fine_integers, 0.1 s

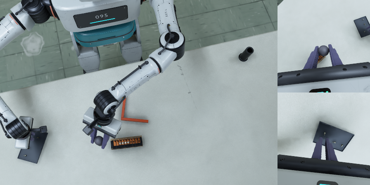R 473 -435 43, -5 -16 -99, 97 -26 0, 12. L 592 -115 230, 34 -28 -90, -63 -78 0, 35. Base. Camera 727 7 1278, -27 7 -96, 22 97 1
47263,-43482,4276,24095,18433,-2049,1174,59158,-11486,23012,27536,-9764,6408,3544,0,0,0

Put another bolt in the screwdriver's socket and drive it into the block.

47311,-43277,3574,24131,18288,-2154,1174,59133,-11471,23114,27533,-9760,6422,2587,-15,0,0
